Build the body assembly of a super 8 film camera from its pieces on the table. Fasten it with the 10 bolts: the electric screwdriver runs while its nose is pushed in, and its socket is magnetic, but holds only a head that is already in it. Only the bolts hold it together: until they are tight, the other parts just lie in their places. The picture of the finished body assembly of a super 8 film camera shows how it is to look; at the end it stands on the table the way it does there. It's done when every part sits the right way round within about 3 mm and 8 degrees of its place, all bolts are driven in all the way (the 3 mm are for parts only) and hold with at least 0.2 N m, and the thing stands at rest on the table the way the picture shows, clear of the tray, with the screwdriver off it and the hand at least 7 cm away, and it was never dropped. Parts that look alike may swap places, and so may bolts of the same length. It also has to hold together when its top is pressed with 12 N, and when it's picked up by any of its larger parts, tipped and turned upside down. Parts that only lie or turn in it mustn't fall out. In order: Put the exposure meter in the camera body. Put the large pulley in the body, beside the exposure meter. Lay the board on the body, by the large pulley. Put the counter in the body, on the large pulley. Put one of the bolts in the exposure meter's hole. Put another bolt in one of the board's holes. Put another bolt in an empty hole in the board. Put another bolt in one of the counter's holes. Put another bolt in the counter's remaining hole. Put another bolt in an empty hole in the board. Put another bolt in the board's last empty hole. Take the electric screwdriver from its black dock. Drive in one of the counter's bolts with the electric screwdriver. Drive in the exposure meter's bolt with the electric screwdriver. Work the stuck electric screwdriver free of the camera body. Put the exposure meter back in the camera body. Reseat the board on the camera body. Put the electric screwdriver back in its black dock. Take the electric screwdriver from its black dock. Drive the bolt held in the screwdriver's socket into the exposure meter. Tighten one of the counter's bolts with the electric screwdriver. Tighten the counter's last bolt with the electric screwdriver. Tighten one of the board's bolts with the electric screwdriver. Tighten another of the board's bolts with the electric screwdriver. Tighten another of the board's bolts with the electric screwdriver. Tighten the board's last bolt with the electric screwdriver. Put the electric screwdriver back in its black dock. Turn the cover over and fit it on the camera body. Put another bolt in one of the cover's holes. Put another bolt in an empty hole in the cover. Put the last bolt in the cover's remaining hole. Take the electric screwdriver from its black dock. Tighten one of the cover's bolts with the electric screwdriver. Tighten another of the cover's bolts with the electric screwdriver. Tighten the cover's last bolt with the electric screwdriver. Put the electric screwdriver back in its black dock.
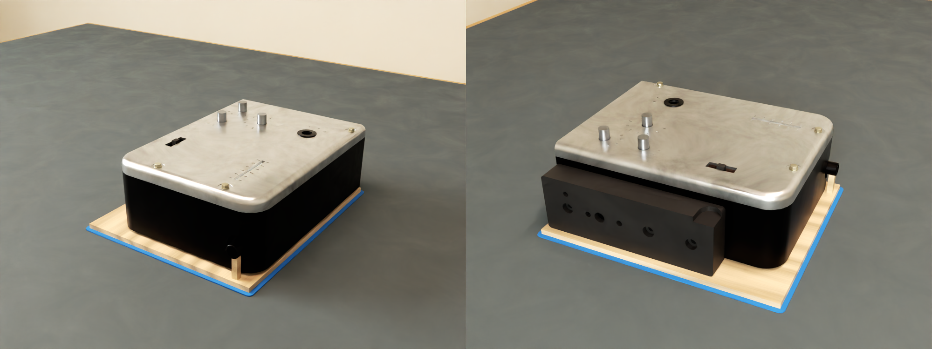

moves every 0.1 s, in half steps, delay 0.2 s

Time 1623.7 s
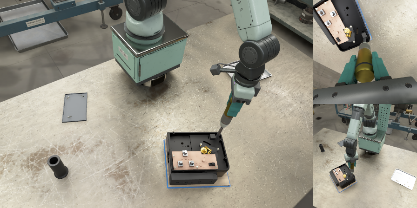C553 R572650358503600493518506598033e535537412

hold
hold
hold
hold
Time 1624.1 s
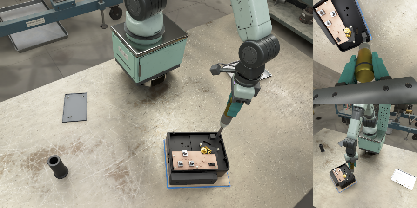C553 R572650358503600493518506598033e535537412

R500504500497500499500
R500502500
R500500500
hold
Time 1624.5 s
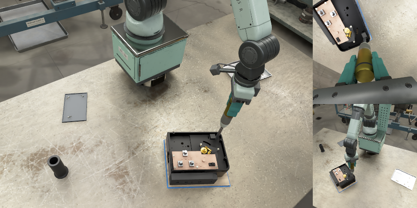C553 R572650358503600493518506598033e535537412

hold
hold
hold
hold
